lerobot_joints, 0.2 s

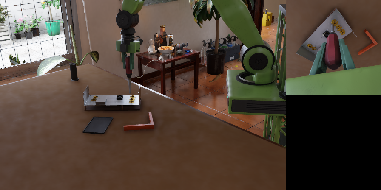R joints 1 29 129 13 21 -83, 661 14 184, 3 8 -100, -94 33 0, 28. Torso joints 632. Base. Camera 256 1571 725, 20 -90 -39, -98 -19 -4
{"j1.pos": 0.5, "j2.pos": 29.1, "j3.pos": 128.5, "j4.pos": 12.6, "j5.pos": 21.2, "j6.pos": -83.1, "grip.pos": 27, "t1.pos": 631.7, "forward.pos": 0.0, "left.pos": 0.0, "turn_left.pos": 0.0}

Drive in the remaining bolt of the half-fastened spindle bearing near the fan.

{"j1.pos": 0.5, "j2.pos": 29.1, "j3.pos": 128.5, "j4.pos": 12.7, "j5.pos": 21.2, "j6.pos": -83.1, "grip.pos": 0, "t1.pos": 631.8, "forward.pos": 0.1, "left.pos": 0.0, "turn_left.pos": 0.0}
